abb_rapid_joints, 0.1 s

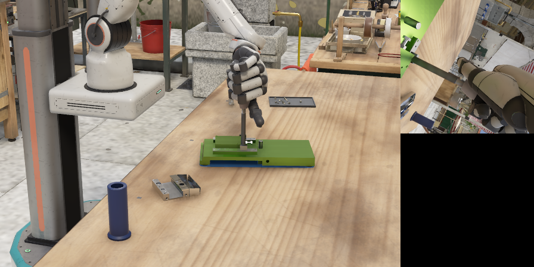R joints 16 27 110 -124 77 34, 545 -423 941, -47 -86 -22, 88 -48 0, 0, tips 93 135 112, 31 53 97, 8 51 82, -17 50 79, -41 61 92. Torso joints 412. Base. Camera 951 -1918 1415, -27 90 -34, 96 29 0
MoveAbsJ [16.5,27.4,109.9,-124.2,77.2,34.0], vmax, fine, tool0;
g_MoveTo 0.0;
Set_thumb [93.3,135.4,112.4];
Set_index [30.8,52.8,96.6];
Set_middle [7.7,51.1,81.9];
Set_ring [-16.5,50.4,78.7];
Set_little [-40.6,60.5,91.7];
Set_torso [411.8];
Set_base [0.0,0.0,0.0];

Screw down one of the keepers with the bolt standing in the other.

MoveAbsJ [16.6,27.4,109.6,-123.6,77.0,33.3], vmax, fine, tool0;
g_MoveTo 0.4;
Set_thumb [91.6,135.8,113.2];
Set_index [30.8,53.1,93.0];
Set_middle [7.6,52.3,78.5];
Set_ring [-17.2,51.8,76.8];
Set_little [-40.7,60.9,91.1];
